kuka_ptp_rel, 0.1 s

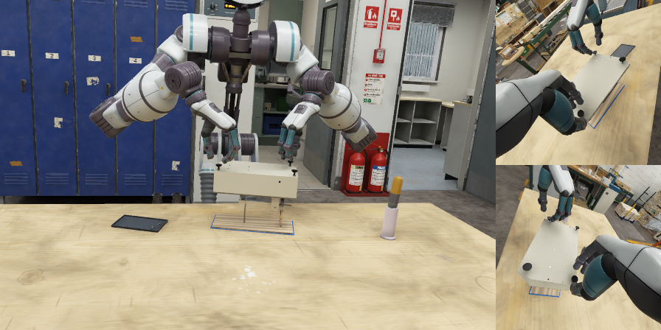R joints 57 38 -33 106 70 -84 -15, 660 -133 236, -9 0 -100, 49 87 -4, 32, tips 21 32 153, 34 84 155, 9 84 154. L joints 48 37 -30 123 52 -89 12, 590 111 232, -9 0 -100, -77 64 7, 33, tips 22 -31 153, 33 -85 155, 9 -85 154. Torso joints 517. Base. Camera 1963 -282 532, -95 18 -24, 17 98 6

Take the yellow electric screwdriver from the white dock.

R: PTP_REL {A1 0.34, A2 0.05, A3 0.12, A4 0.25, A5 0.24, A6 -0.38, A7 0.33}
R: GRIP(32.3)
L: PTP_REL {A1 0.40, A2 -0.01, A3 0.14, A4 0.20, A5 0.33, A6 -0.47, A7 0.23}
L: GRIP(32.4)
